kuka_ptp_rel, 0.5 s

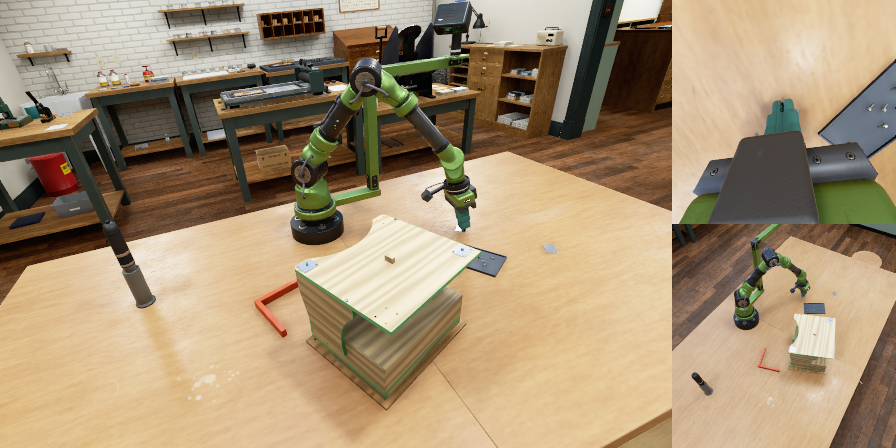R joints -44 32 16 110 -14 29 -25, 222 393 791, 4 25 -97, 99 -17 0, 3. Camera 957 -238 1350, -83 26 -50, 35 93 -9

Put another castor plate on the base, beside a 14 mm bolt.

PTP_REL {A1 13.28, A2 -13.46, A3 3.89, A4 6.68, A5 4.44, A6 8.27, A7 -10.57}
GRIP(0.2)
